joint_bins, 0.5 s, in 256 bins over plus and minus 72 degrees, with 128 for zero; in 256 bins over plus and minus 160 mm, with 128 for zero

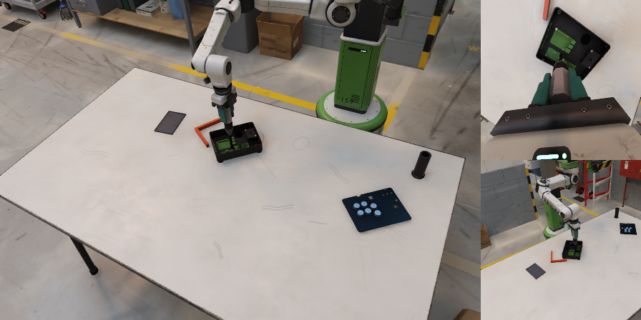R joints 79 98 -111 88 -81 69 103, 744 -291 960, 1 0 -100, -99 11 -1, 33. Torso joints 452. Base. Camera 1657 374 1897, -57 -39 -73, -48 87 -9

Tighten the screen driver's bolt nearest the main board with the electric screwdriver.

127 126 127 127 127 127 128 0 128 128 128 128
